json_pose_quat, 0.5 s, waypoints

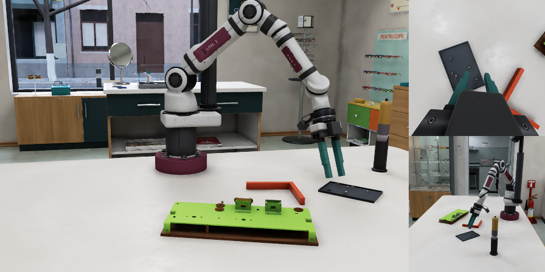R 331 365 58, 38 8 -92, 26 -97 2, 35. Camera 1318 -231 385, -95 22 -20, 23 97 1
{"arm": {"position": [0.331, 0.365, 0.058], "rotation": [0.015, -0.972, -0.130, -0.197], "gripper": 0.035}}

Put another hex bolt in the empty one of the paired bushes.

{"arm": {"position": [0.324, 0.358, 0.060], "rotation": [0.013, -0.976, 0.185, -0.111]}}
